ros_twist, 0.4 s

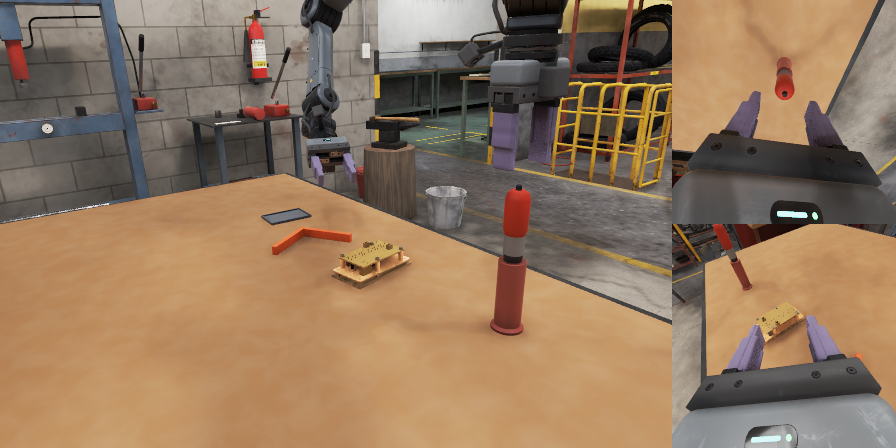R 322 -141 159, 29 88 -38, 95 -32 0, 60. L 292 302 264, 0 0 -100, -100 -2 0, 62. Base. Camera 819 714 400, -47 -82 -33, -86 51 -4

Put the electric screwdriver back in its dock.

finished: true
